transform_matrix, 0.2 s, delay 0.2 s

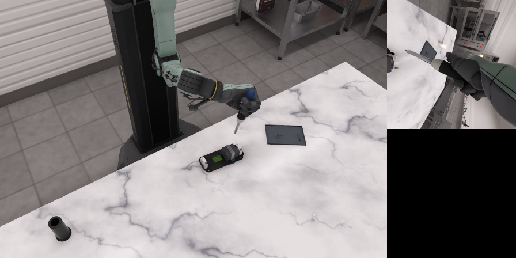R 523 99 196, 86 24 -46, -30 95 -5, 0, tips 79 114 95, 28 38 84, 7 37 70, -16 38 60. Camera 1016 -461 996, -55 34 -76, 53 85 0
matrix: -0.422 -0.301 0.855 0.523 -0.184 0.952 0.244 0.099 -0.888 -0.054 -0.457 0.196; gripper: 0.000; thumb: 0.079 0.114 0.095; index: 0.028 0.038 0.084; middle: 0.007 0.037 0.070; ring: -0.016 0.038 0.060

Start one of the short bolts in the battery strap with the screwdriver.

matrix: -0.304 -0.348 0.887 0.504 -0.152 0.937 0.315 0.056 -0.941 -0.039 -0.337 0.175; thumb: 0.079 0.114 0.096; index: 0.028 0.038 0.079; middle: 0.006 0.040 0.069; ring: -0.016 0.041 0.058
